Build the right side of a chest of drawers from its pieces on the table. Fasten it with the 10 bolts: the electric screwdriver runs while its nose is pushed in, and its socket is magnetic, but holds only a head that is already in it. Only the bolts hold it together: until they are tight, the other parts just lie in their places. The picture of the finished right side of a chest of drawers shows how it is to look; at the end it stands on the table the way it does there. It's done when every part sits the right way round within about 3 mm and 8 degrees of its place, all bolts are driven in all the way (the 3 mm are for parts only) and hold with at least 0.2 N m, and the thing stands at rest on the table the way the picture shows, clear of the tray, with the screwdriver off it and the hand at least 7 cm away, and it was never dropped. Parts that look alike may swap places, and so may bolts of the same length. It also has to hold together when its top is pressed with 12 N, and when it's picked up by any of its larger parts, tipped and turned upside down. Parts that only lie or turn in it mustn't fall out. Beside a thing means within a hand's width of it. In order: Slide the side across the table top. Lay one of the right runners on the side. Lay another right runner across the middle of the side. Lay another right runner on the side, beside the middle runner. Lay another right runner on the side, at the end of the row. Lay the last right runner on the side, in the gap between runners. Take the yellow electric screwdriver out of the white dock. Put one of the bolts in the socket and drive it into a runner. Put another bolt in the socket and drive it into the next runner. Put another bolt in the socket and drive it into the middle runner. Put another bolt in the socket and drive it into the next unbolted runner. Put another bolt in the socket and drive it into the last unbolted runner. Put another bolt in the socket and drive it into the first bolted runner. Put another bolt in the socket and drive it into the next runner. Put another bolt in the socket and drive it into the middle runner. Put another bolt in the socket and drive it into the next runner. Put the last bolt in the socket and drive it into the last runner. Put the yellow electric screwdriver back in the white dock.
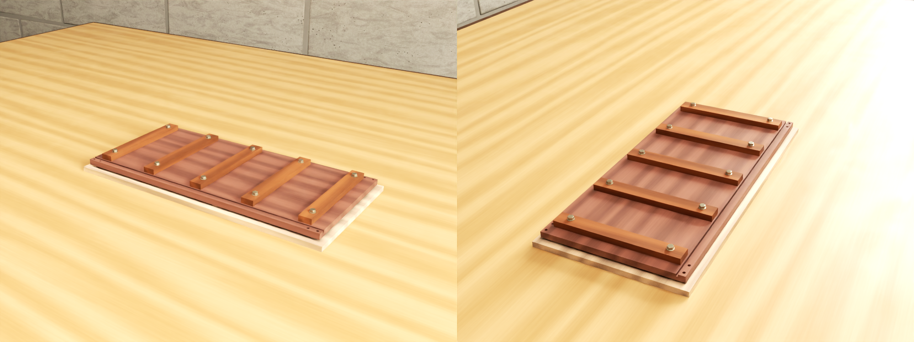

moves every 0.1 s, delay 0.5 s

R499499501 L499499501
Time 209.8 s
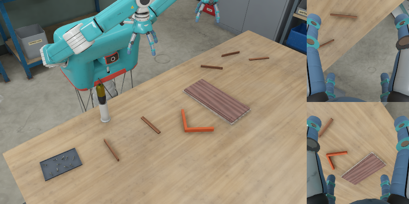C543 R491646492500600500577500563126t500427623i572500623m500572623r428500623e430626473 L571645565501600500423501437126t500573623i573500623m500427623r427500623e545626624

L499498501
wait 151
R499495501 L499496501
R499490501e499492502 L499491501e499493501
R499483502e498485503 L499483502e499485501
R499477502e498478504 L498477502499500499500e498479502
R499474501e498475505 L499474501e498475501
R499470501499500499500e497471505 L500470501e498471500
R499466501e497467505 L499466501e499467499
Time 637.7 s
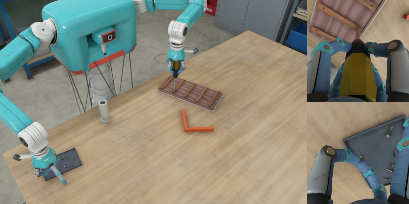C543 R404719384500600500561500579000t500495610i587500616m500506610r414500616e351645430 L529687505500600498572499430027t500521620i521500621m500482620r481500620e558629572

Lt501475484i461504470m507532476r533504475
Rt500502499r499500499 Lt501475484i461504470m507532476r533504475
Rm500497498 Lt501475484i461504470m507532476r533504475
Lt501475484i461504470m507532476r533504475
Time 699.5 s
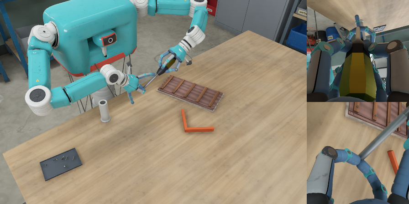C543 R490701485563568538552500414000t500495611i586500616m500507611r414500616e393669431 L514680500430558458570542442027t500521620i521500621m500481620r481500620e562646594

Li461505470m505532476r533505475
Li461505470m505532476r533505475
Li461505470m505532476r533505475
Li461505470m505532476r533505475
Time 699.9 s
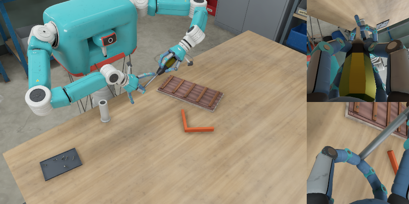C543 R490701485563568538552500414000t500495611i586500616m500507611r414500616e393669431 L514680500430558458566530431027t500521620i521500621m500481620r481500620e562647594

Li461505470m505532476r533505475
Li461505470m505532476r533505475
Li461505470m505532476r533505475
Li461505470m505532476r533505475
Li461505470m505532476r533505475
Li461505470m505532476r533505475
Li461505470m505532476r533505475
Li461505470m505532476r533505475
L500497501i461505470m505532476r533505475
L500496502i461505470m505532476r533505475
L502495503t501475484i461505469m505532475r533505474
Rm500497498 L503495503t501475484i461505469m505532475r533505474
L505494504t501475484i461505469m505532475r533505474
L506493505t501475484i461505469m505532475r533505474
L506493505t501475484i461505469m505532475r533505474
L505495504i461505469m505532476r533505475
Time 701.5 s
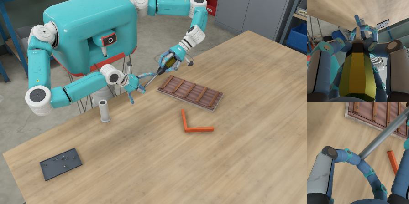C543 R490700485563568538552500414000t500495611i586500616m500506611r414500616e393669431 L514680500430557458566530431027t500521620i521500621m500481620r481500620e562647594

Lt501475484i461505469m505532476r533505475
Lt501475484i461505469m505532476r533505475
Lt501475484i461505469m505532476r533505475
R499499501 Lt501475484i461505469m505532476r533505475
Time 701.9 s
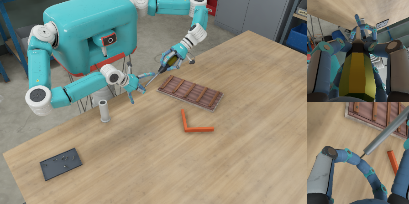C543 R490701485563568538552500414000t500496611i586500616m500506611r414500616e393669431 L517678502430557458566530431027t500521620i521500621m500481620r481500620e562647596

Lt501475484i461505469m505532476r533505475
Lt501475484i461505469m505532476r533505475
Lt501475484i461505469m505532476r533505475
Lt501475484i461505469m505532476r533505475
Lt501475484i461505469m505532476r533505475
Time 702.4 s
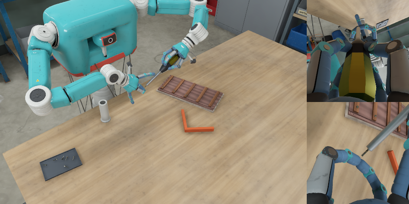C543 R490701485563568538552500414000t500496611i586500616m500505610r414500616e393669431 L518678502430557458566530431027t500521620i521500621m500481620r481500620e562646597

Lt501475484i461505469m505532476r533505475
Lt501475484i461505469m505532476r533505475
Lt501475484i461505469m505532476r533505475
Lt501475484i461505469m505532476r533505475
Lt501475484i461505469m505532476r533505475
Lt501475484i461505469m505532476r533505475
Lt501475484i461505469m505532476r533505475
Lt501475484i461505469m505532476r533505475
Lt501475484i461505469m505532476r533505475
Lt501475484i461505469m505532476r533505475
Lt501475484i461505469m505532476r533505475
Lt501475484i461505469m505532476r533505475
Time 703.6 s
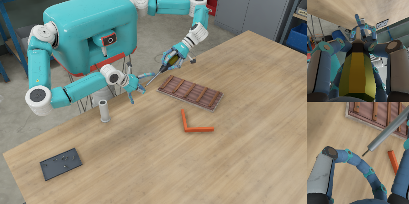C543 R490701485563568538552500414000t500496611i586500616m500505610r414500616e393670431 L518678502430557458566530431027t500521620i521500621m500481620r481500620e562646597

Lt501475484i461505469m505532476r533505475
Lt501475484i461505469m505532476r533505475
Lt501475484i461505469m505532476r533505475
Lt501475484i461505469m505532476r533505475
Lt501475484i461505469m505532476r533505475
Lt501475484i461505469m505532476r533505475
Lt501475484i461505469m505532476r533505475
Lt501475484i461505469m505532476r533505475
Lt501475484i461505469m505532476r533505475
Lt501475484i461505469m505532476r533505475
Lt501475484i461505469m505532476r533505475
Lt501475484i461505469m505532476r533505475
Lt501475484i461505469m505532476r533505475
Li461505469m505532476r533505475
R498496499 L500497502i461505469m505532476r533505475
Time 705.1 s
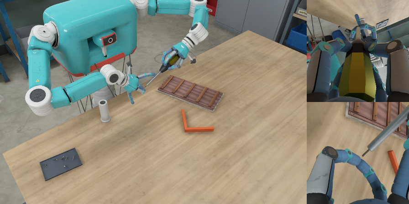C543 R490701485563568538552500414000t500496611i586500616m500505610r414500616e393670431 L518678502430557458566530431027t500521620i521500621m500481620r481500620e562646597

R495492498 L502497502i461505469m505532476r533505475
R491484494502502501500t500500499i502500499m500499499r499500499 L505497504i461505469m505532476r533505475
R487475490504505504500t500497500i505500497m500502500r495500496 L507497506i461505469m505532476r533505475
R485468486506508507500t500493501i507500495m500506501r491500493 L510497507500500499500i461505469m505532476r533505475
R485463484509512509500t500492501i508500494m500507501r491500493 L512497507i461505469m505532476r533505475
R484466482512517512500 L513497504501500497500t501475484i461505469m505532476r533505475
R483473479514521515500i504500497 L513496501502501495500i461505469m505532476r533505475
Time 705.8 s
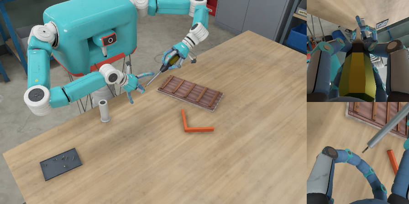C543 R489699484563568538551500414000t500496610i586500616m500505610r414500616e392669431 L518678502430557458566530431027t500521620i521500621m500481620r481500620e562646597

R481483476516524517500 L513495498503501493500t501475484i461505469m505532475r533505474
R480491474517527518500 L513494495505501491500t501475484i461505469m505532475r533505474
R479496473517530519500 L513493493505500490500t501475484i461505469m505532476r533505475
R479498472517531519500 L512493493505501489500t501475484i461505469m505532475r533505474
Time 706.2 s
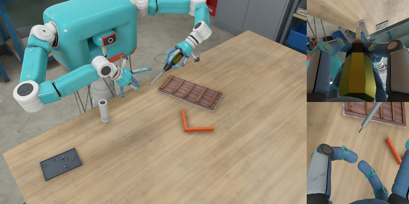C543 R483686478561571536537515408008t500489611i594500611m500511611r406500610e387661428 L523678505430558458566529431027t500521620i521500621m500481620r481500620e562646600

R479498472516531518500 L512494493505501489500i461505469m505532476r533505475
R478498473515532518500 L513493492505501489500t501475484i461505469m505532476r533505475
R477498474514533517500 L512493492505501490500i461505469m505532476r533505475
R478497473514533517500e482484501 L512493493505501490500i461505469m505532476r533505475
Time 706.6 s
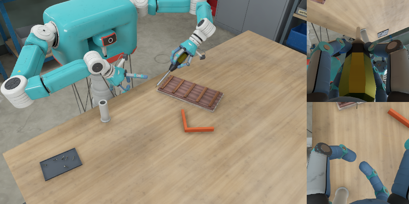C543 R474681467554577533495542409012t500487611i596500608m500512611r404500609e380653426 L529677503437568463568526431027t500521620i521500621m500481620r481500620e562643597

R478497472513534517500 L511493493505501489500i461505469m505532476r533505475
R479497472512534516500 L511493492505501489500i461505469m505532476r533505475
R479497472511535515500 L511492492505501490500i461505469m505532476r533505475
R479498471510535515500 L512493493505501490500i461505469m505532476r533505475
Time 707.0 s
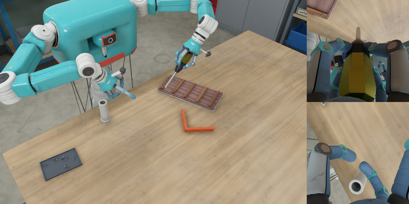C543 R465681455547584528444552436012t500487611i596500609m500513611r404500609e372648425 L535675500448580469571520432027t500521620i521500621m500481620r481500620e562638590

R479498472510536515500 L512494493505501490500i461505469m505532476r533505475e495487483
R478498472509536514500 L512494493505501489500i461505469m505532476r533505475
R477499472507536513500 L512493493505501489500i461505469m505532476r533505475
R478501473507537513500 L512495493506502490500t501475484i461505468m505532475r533505474
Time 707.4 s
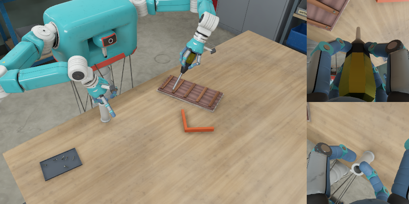C543 R455680443538589523411542483012t500487611i596500609m500513611r404500609e364642426 L541674497461589476572514432027t500521620i521500621m500481620r481500620e561634582

R479503472506538512500 L512494492506502490500t501475484i461505468m505532475r533505474
R478508472505538512500 L512494493505501490500i461505469m505532476r533505475
R477515472504538512500 L511494494505501490500i461505469m505532476r533505475
R478523472503538511500 L511495494505501490500t501475484i461505468m505532475r533505474
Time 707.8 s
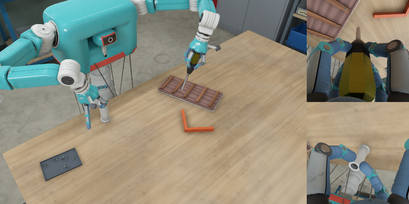C543 R446680431530594518410521537012t500487611i596500609m500513611r404500609e360637428 L547672493475595484573508432027t500521620i521500621m500481620r481500620e559629575

R479528473502538510500 L509497494504501492500t501475484i461505468m505532475r533505474
R479530473501538509500 L506500496503501494500t501475484i461505468m505532475r533505474
R479530473500539509500 L504502498502501496500i461505469m505532476r533505475
R478530472500539509500 L502505499501500498500t501475484i461505468m505532475r534505474
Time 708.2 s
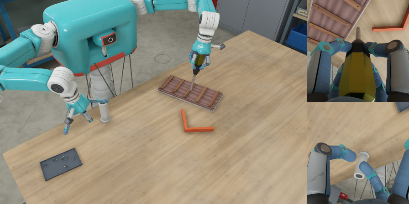C543 R437683418521597512442502582012t500487611i596500609m500513611r404500609e356635429 L552671490488599493572503431027t500521620i521500621m500481620r481500620e556625567

R479531473499537508500 L500507500t501475484i461505468m505532475r534505474
R482531476498534506500 L499508501t501475484i461505468m505532475r534505474
R486528482498528505500 L499506501t501475484i461505468m505532475r534505474
R489525487498520504500 L499504501t501475484i461505468m505532475r534505474
